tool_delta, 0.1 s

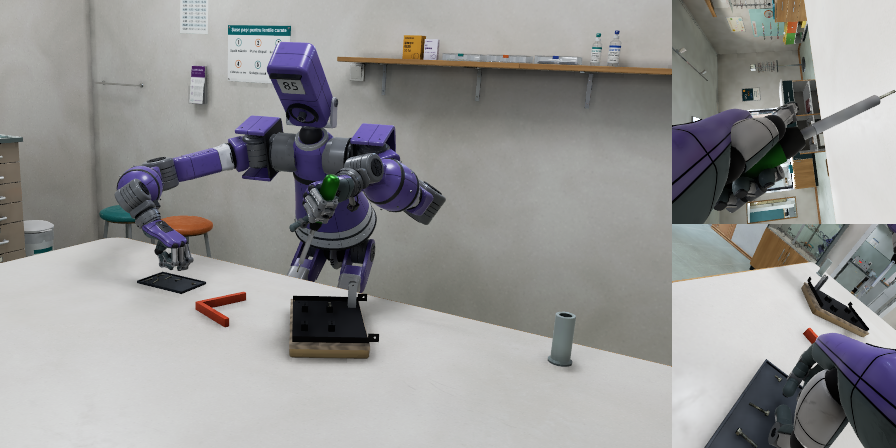R -392 532 1646, 6 100 -3, 91 -6 -40, 4, tips 18 33 107, 18 61 108, 6 44 74, -10 40 66. L -11 316 1305, 10 51 -86, 96 17 22, 0, tips 65 -95 79, 21 -30 72, 5 -28 60, -11 -25 55. Base. Camera 1324, 1 23 97, 100 -4 0

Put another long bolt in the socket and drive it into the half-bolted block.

R500500500500500500501t500500500i500500500m500500500r500500500 L492525526480486505500t499500501i501499494m500496498r499496495
